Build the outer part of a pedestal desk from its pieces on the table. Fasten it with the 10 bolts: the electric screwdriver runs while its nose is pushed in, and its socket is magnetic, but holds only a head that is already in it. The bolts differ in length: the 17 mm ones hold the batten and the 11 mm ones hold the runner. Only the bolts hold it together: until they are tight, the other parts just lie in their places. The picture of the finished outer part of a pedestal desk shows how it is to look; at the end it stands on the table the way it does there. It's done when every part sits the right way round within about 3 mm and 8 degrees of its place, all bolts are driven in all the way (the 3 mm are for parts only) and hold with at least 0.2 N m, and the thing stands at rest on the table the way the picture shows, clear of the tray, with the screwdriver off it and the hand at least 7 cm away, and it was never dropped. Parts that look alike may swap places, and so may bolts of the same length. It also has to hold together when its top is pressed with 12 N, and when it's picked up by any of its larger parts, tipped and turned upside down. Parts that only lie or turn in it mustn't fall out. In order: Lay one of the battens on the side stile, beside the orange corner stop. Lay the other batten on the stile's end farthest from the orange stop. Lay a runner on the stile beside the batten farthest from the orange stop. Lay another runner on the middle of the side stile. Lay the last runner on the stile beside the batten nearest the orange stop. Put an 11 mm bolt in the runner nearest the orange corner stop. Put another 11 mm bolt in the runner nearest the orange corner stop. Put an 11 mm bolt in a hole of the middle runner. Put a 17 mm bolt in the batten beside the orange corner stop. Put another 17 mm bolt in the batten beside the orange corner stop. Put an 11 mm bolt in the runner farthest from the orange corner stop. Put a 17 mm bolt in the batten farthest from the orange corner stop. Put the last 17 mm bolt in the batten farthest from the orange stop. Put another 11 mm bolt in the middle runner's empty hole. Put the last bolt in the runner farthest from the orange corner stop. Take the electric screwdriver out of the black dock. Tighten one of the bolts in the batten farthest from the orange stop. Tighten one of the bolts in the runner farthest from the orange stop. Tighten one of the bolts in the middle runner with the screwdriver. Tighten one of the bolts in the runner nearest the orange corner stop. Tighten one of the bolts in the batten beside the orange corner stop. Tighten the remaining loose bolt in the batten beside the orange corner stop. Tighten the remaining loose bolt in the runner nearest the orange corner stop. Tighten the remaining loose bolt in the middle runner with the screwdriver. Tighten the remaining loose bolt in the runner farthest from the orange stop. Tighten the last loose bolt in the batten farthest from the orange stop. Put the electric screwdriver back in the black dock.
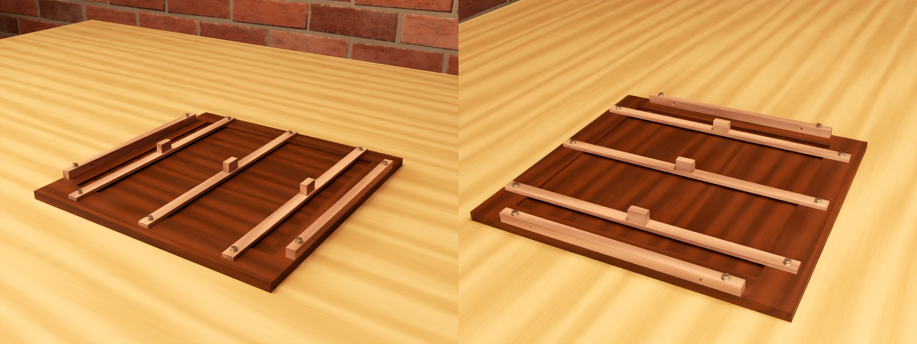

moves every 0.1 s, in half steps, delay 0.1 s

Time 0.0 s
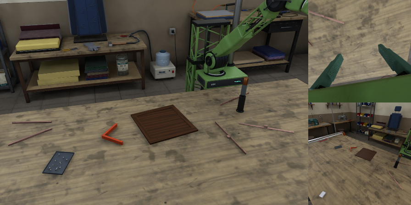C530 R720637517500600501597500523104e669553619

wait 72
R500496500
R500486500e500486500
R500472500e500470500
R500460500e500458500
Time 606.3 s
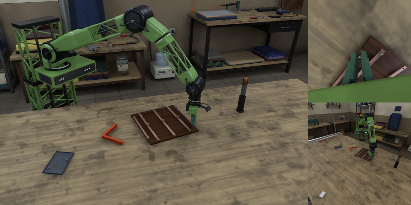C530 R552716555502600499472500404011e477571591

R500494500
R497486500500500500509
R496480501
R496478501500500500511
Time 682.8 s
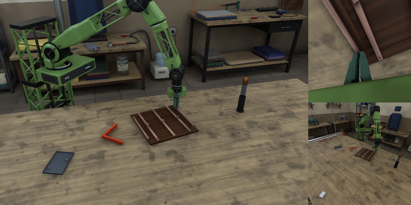C530 R531716601500600499401500489006e477551617

R497506500500578500500
R499506498501578502500
R499506498501578502500
R499504498500576500500
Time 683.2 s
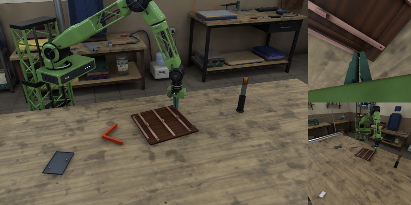C530 R531716601499600499410500544006e477551617

R499504498500576500500
R499504498500578500500
R499504498500578500500
R498504501498578501500
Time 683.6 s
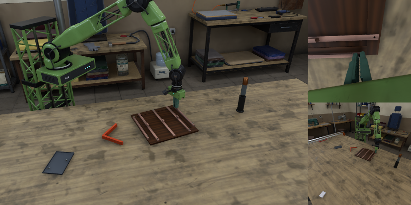C530 R531716601499600500447500585006e477551617

R498504501501578502500
R498504501501576502500
R499504498500576500500
R499504498500578500500
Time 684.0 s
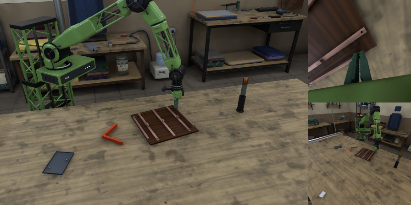C530 R530716601499600501499499600006e477551617

R500504500500578500500
R498504501501578502500
R498504501500578500500
R500504500500576500500
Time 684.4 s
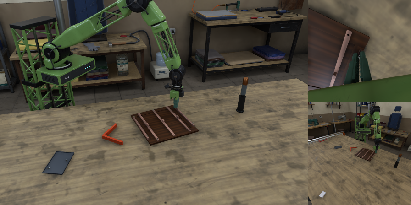C530 R530716601499600501553500585006e477551617

R500504500501576502500
R500504500501578502500
R500504500500578500500
R500504500500578500500
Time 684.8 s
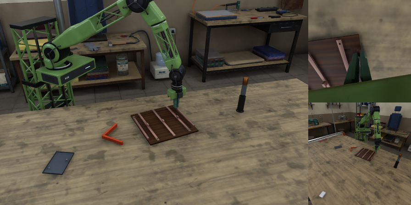C530 R530716601499600502590500545006e477551617

R500504500500576500500
R500504500500576500500
R500504500500578500500
R500504500500578500500
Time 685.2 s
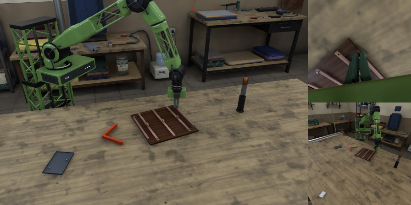C530 R530716601500600501600500491006e477551617

R499504498500578500500
R499502498500576500500
R499502498500576500500
R500500500500578500500
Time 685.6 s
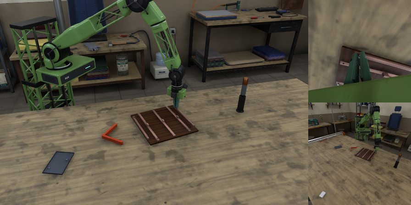C530 R530716601501600501580500440006e477551617

R499498498500578500500
R499498498500576500500
R500496497500574500500
R502496499500570500500
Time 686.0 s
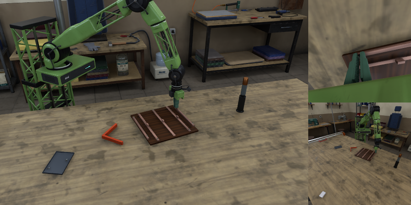C530 R530716601502600500535500406006e477551617

R500498500500560500500
R500498500500544500500
R500498500500528500500
hold
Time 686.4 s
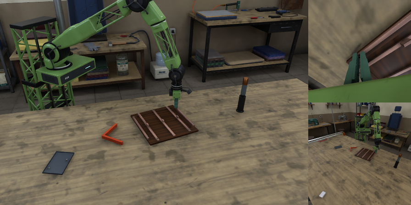C530 R530716601501600500492500400006e477551617

R500500500500504500500
hold
hold
hold
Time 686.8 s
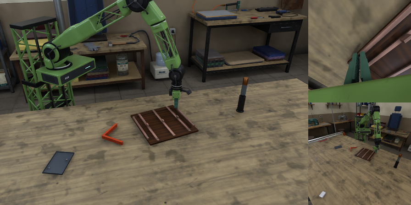C530 R530716601501600499485500401006e477551617

hold
hold
hold
hold
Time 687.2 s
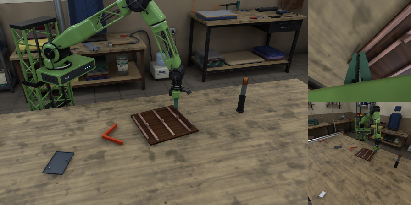C530 R530716601501600499486500401006e477551617

hold
hold
R500500500
R500502500
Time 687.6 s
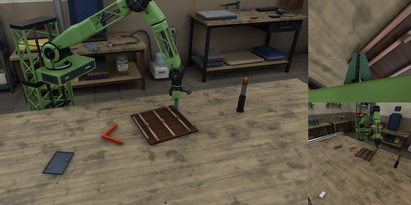C530 R530716601501600499486500401006e477551617

R500504500
hold
hold
hold
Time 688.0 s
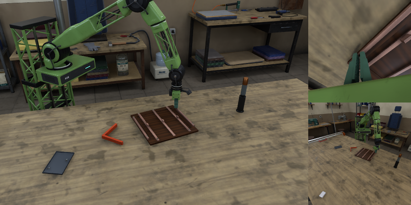C530 R530716601501600499486500401006e477551617

hold
hold
hold
hold
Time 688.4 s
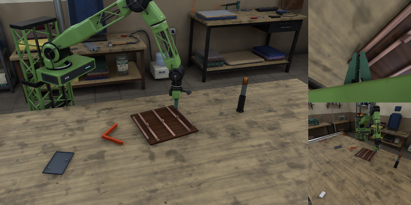C530 R530716601501600499486500401006e477551617

hold
hold
hold
hold
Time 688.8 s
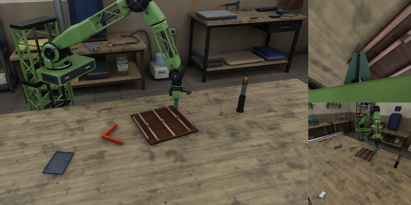C530 R530716601501600499486500401006e477551617

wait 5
R500500500500500500514
R500500500500500500506
hold
hold
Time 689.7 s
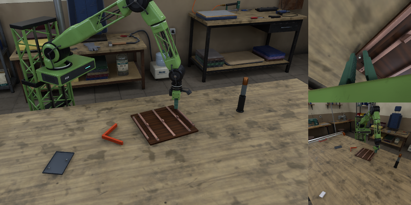C530 R530716601501600499486500401015e477551617

R500500500
R500496500
R500490500500500500508
R497482500
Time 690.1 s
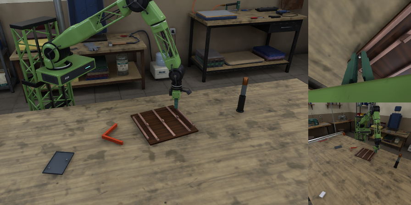C530 R530715601501600499486500401013e477551617

R496476501500500500506
R493478501
R493484501
hold
